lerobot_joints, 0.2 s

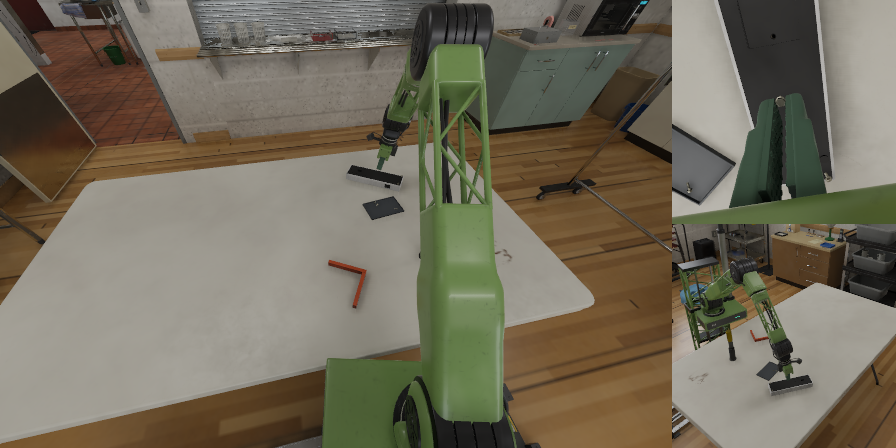R joints 0 50 88 12 41 -84, 971 35 67, 4 14 -99, 96 -27 0, 6. Torso joints 587. Base. Head 2 48. Camera 19 197 747, 67 2 -74, 3 -100 0
{"j1.pos": -0.2, "j2.pos": 50.0, "j3.pos": 87.8, "j4.pos": 11.9, "j5.pos": 40.9, "j6.pos": -83.7, "grip.pos": 6, "t1.pos": 586.9, "forward.pos": 0.0, "left.pos": 0.0, "turn_left.pos": 0.0, "pan.pos": 1.9, "tilt.pos": 47.9}

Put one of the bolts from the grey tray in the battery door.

{"j1.pos": -1.0, "j2.pos": 50.4, "j3.pos": 87.0, "j4.pos": 11.8, "j5.pos": 41.3, "j6.pos": -82.9, "grip.pos": 5, "t1.pos": 586.8, "forward.pos": 0.0, "left.pos": 0.0, "turn_left.pos": 0.0, "pan.pos": 2.0, "tilt.pos": 47.9}
